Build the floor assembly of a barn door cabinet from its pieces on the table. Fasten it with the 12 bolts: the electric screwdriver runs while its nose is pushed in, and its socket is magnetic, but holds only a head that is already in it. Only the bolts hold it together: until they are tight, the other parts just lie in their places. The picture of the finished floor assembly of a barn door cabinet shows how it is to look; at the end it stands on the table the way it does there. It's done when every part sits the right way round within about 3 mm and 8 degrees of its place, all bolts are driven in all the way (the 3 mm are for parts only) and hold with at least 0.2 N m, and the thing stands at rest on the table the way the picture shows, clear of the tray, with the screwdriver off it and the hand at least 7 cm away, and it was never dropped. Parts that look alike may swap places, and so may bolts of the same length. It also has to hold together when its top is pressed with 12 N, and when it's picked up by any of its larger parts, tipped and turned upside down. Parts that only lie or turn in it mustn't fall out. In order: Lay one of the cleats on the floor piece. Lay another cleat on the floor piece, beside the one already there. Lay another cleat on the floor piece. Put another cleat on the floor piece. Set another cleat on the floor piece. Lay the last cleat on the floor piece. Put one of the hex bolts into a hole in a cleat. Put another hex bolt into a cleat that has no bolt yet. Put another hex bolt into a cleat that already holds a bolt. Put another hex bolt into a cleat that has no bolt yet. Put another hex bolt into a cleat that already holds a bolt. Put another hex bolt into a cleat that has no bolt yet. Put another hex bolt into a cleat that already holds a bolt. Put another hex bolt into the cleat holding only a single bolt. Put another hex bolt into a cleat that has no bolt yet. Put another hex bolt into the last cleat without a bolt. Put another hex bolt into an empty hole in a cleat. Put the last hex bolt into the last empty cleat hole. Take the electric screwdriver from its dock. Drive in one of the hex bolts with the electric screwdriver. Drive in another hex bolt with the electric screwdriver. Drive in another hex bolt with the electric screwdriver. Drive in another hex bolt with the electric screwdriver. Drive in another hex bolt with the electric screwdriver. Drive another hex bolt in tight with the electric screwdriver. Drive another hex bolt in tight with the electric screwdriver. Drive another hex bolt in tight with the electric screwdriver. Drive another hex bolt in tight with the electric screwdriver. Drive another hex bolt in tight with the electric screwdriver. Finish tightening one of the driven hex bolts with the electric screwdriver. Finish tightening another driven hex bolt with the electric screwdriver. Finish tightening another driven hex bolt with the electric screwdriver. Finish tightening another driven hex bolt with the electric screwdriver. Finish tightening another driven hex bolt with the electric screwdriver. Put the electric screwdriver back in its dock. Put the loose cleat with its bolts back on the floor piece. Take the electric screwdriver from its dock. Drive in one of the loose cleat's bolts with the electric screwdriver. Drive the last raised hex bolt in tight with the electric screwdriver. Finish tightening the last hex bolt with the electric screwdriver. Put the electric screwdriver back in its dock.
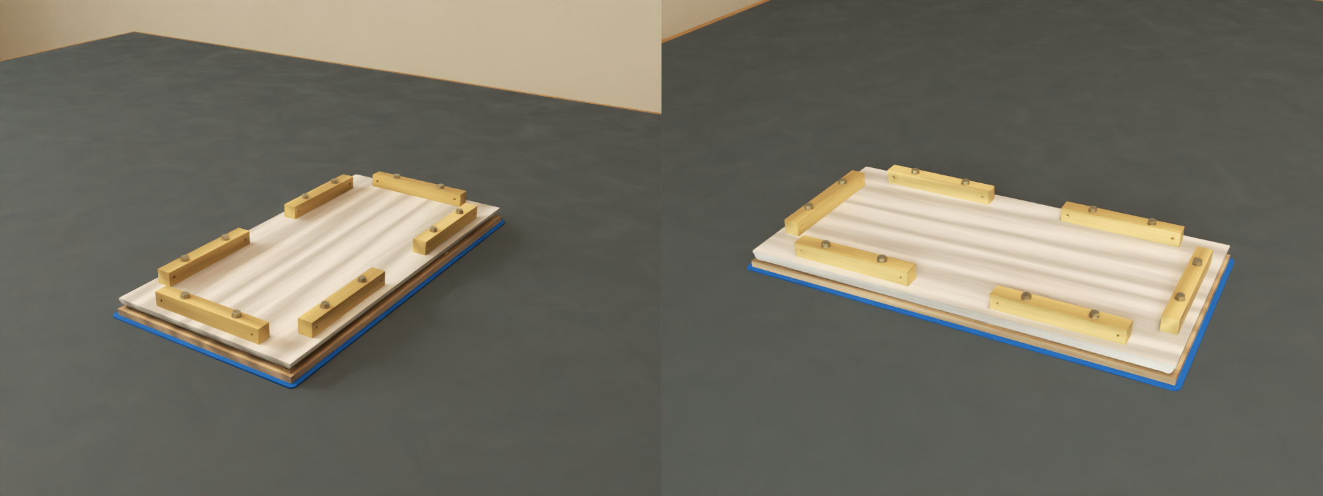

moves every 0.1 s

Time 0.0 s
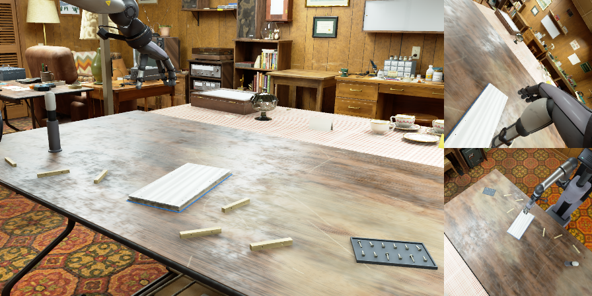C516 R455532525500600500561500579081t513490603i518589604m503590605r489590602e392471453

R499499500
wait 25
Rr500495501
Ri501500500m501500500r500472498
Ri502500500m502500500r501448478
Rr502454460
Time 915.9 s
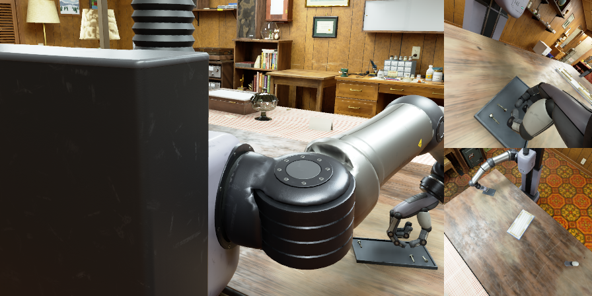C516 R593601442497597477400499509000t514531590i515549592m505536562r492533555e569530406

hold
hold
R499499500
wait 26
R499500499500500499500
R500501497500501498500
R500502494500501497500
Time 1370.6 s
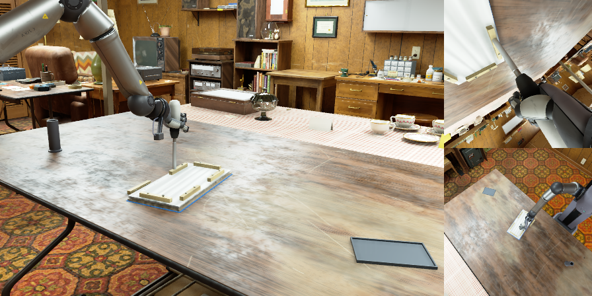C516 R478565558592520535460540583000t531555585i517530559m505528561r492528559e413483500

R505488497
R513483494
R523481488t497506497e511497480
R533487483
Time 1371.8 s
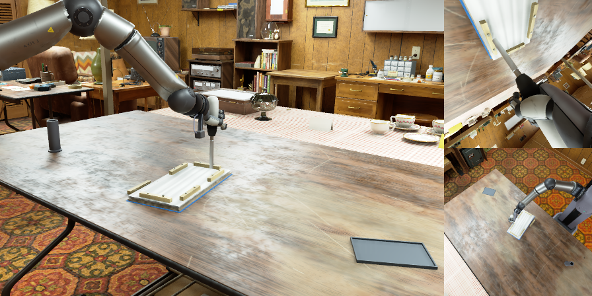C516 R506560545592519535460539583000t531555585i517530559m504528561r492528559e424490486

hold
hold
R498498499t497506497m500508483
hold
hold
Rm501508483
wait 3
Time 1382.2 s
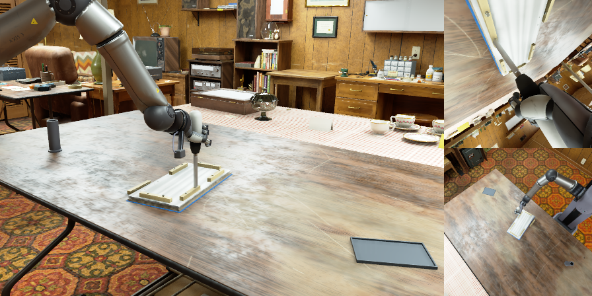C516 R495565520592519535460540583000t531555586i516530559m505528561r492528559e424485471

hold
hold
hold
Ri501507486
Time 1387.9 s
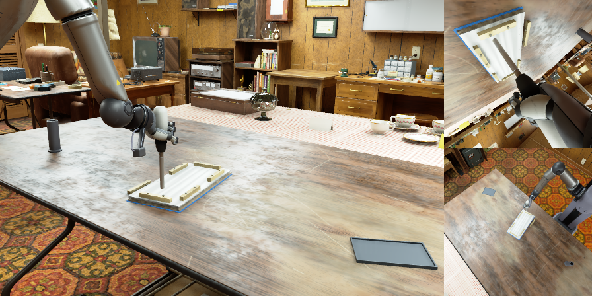C516 R476560504592518535461540583000t531555585i516530559m504528561r492528559e414472466

hold
hold
Rt497505497
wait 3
R499503500
R500507500
R500510500
R500511501
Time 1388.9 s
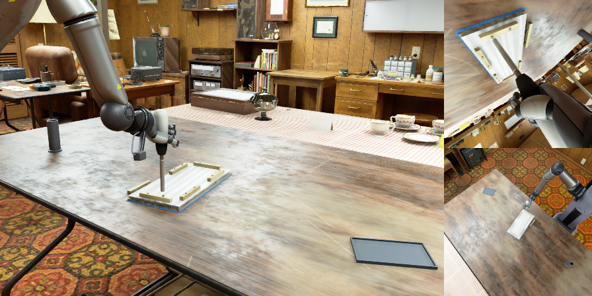C516 R476562504592519535461540583000t531555585i516530559m504528561r492528559e416473466

R500509501
R500508501m501508482
R500507500
R500507500
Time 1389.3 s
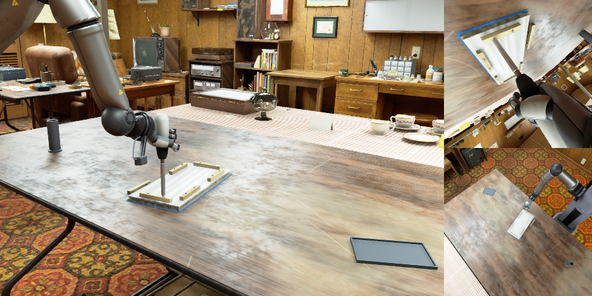C516 R476564504592518535461540583000t531555585i516530559m505528561r492528559e417475466

R500508500i501508487
R501508500
hold
Rt498506497
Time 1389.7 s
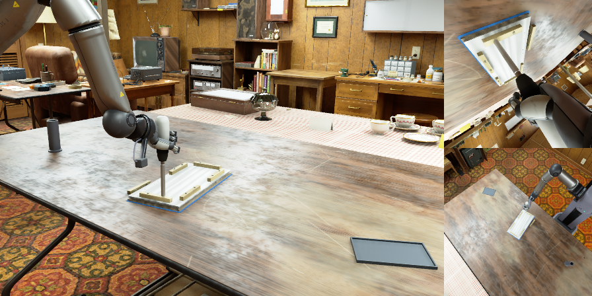C516 R476566504592519535460540583000t531555585i517530559m505528561r492528559e418477466

Rr500507478
hold
hold
hold
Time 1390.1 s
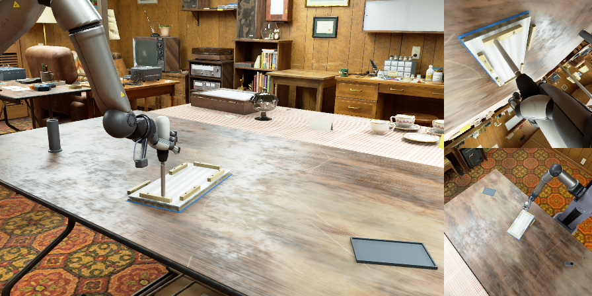C516 R476566504592520535460540583000t531554586i517530559m505528561r492528559e418477466

hold
hold
hold
Rm500508483
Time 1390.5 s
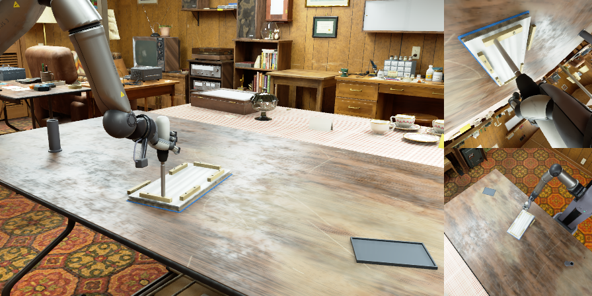C516 R476566504592520535460540583000t531554586i517530559m505528561r492528559e418477466

Rt498507496
hold
hold
hold
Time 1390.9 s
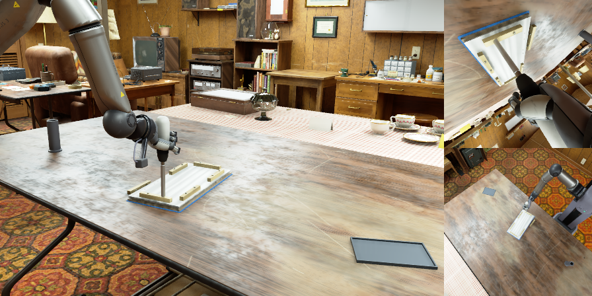C516 R476566504592520535460540583000t531555586i517530559m505528561r492528559e418477466

hold
hold
Rr501507479
Rt497507495
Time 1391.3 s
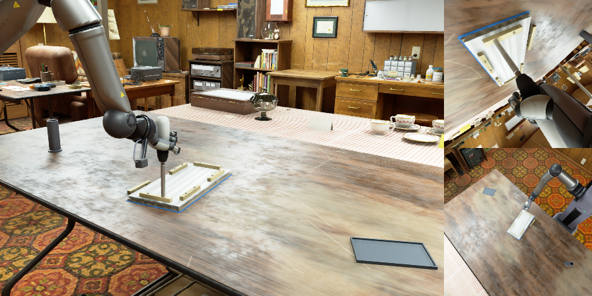C516 R476566504592520535460540583000t531555586i517530559m505528561r492528559e418477466

hold
hold
hold
hold
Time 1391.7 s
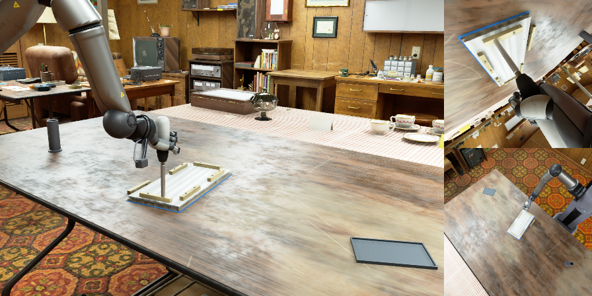C516 R476566504592520535460540583000t531555585i517530559m505528561r492528559e419477466

hold
hold
Ri500508486
Rt498506497m500508482
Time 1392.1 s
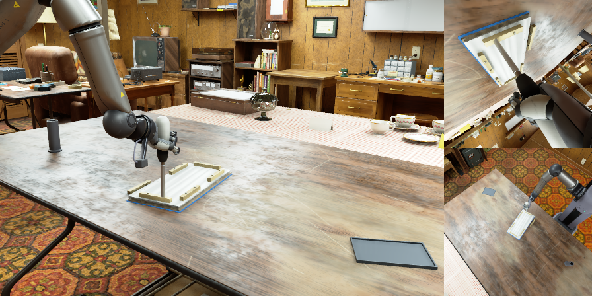C516 R476566504592520535460540583000t531555585i517530559m505528561r492528559e419477466

hold
hold
hold
Rt497506496
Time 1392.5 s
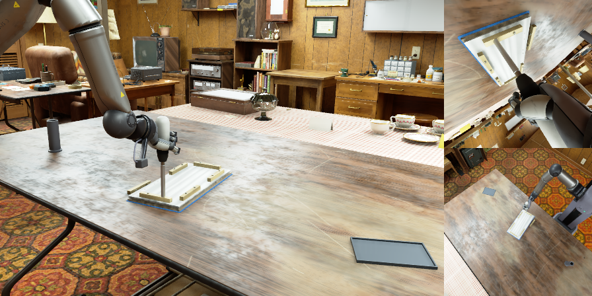C516 R476566504592520535460540583000t531555586i517530559m505528561r492528559e419477466

hold
hold
R499501500r500507479
R499500500
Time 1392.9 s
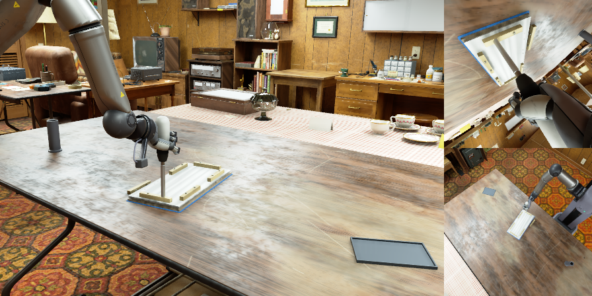C516 R476566504592520535460540583000t531555585i516530559m504528561r492528559e418477466

R499496501
R500492502
R503487509
R508483518
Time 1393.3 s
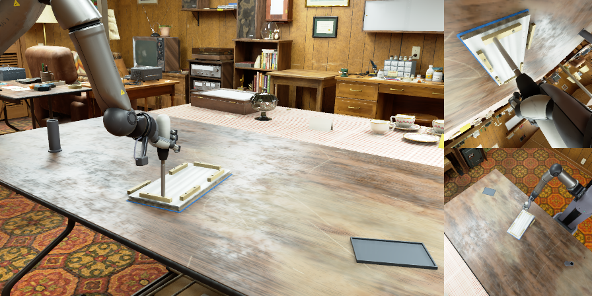C516 R477564505592519535460540583000t531555585i516530559m505528561r492528559e418476466

R514481531
R519485543
R523489553
R525492560e506511527
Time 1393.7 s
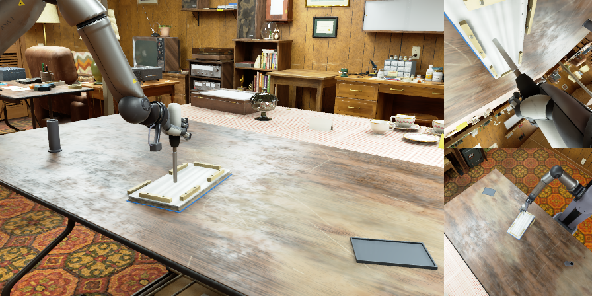C516 R484560518592518535461540583000t531555585i516530559m505528561r492528559e417475472

R525493563
R524494563
R524496562
R525497562
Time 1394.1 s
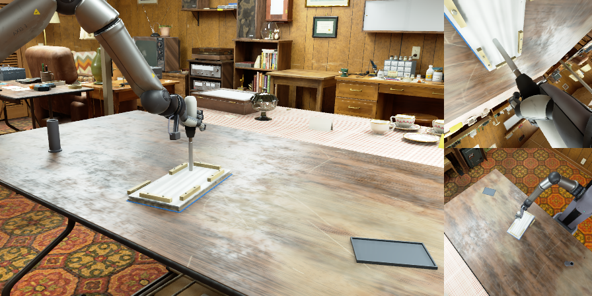C516 R492558537592518535461540583000t531555585i516530559m505528561r492528559e419479482

R526498562
R527499562i500507486
R526501560e508537531
R524501558
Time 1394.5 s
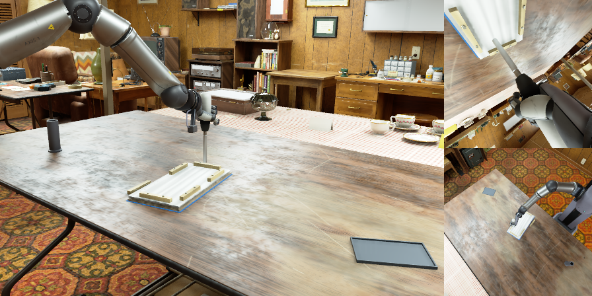C516 R501559557592519535461540583000t531555585i516530559m504528561r492528559e421489493

R520502548
R515502537
R509501523
hold
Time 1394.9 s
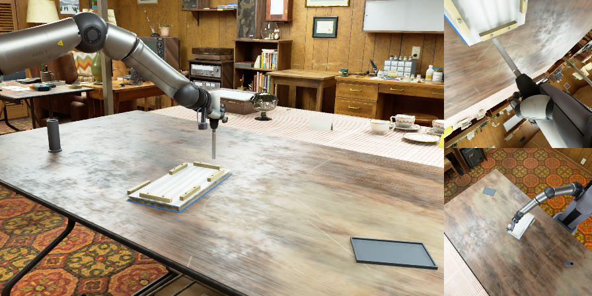C516 R507560568592519535461540583000t531555585i516530559m504528561r492528559e423500500

R500499504
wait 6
Rm501508482
Ri501507486
hold
hold
hold
hold
Rm500508482
hold
R498499500
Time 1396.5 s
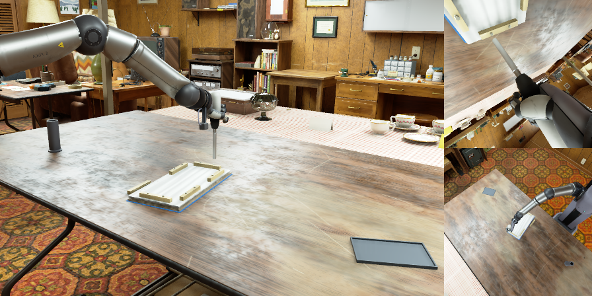C516 R507560569592518535461540583000t531555585i517530559m505528561r492528559e423501500

R497502499r499506479
R497506499i500507486
R497508499
R497509499
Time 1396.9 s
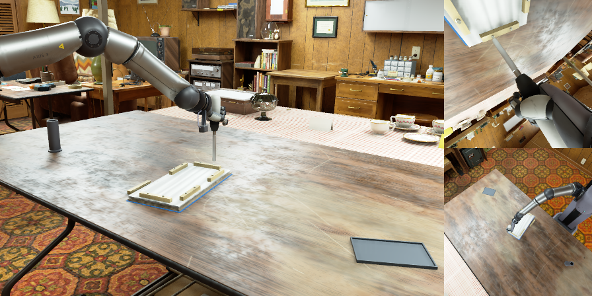C516 R507562569592519535461540583000t531555585i517530559m505528561r492528559e423502501

R497508500
R497507500
R497507500
R498506500
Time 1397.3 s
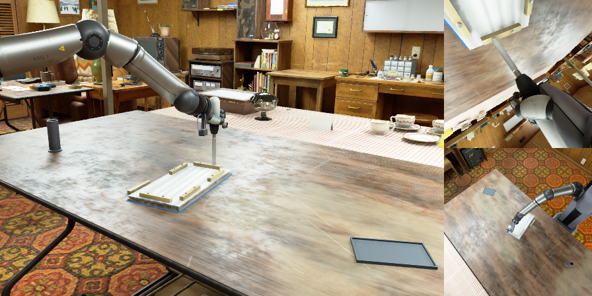C516 R506564569592518535461540583000t531555585i517530559m505528561r492528559e423504501

R499508500500500501500
hold
R499506500
R499505500r500507479
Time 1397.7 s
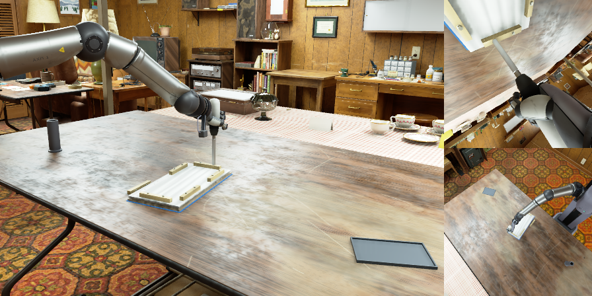C516 R506566569592519535460540583000t531555585i516530559m505528561r492528559e423505501

hold
hold
hold
hold
